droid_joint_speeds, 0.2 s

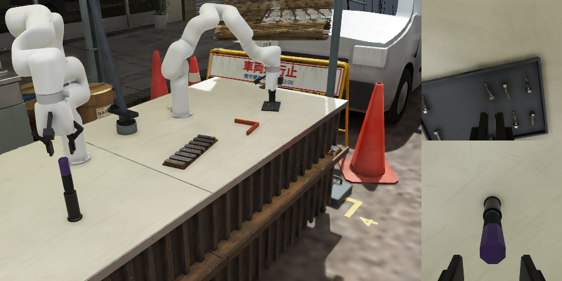R joints 19 -6 -52 116 -5 68 12, 435 -587 257, 0 0 -100, -68 -73 0, 54. L joints -16 28 -35 117 24 42 126, 394 723 52, 0 0 -100, -22 97 0, 6. Camera 1492 -1142 757, -58 70 -41, 78 63 -3

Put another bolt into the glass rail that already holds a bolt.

[0.00, 0.00, 0.00, 0.00, 0.00, 0.00, 0.00, 0.40, 0.22, -0.27, -0.01, 0.15, -0.35, 0.27, 0.07, 1.00]
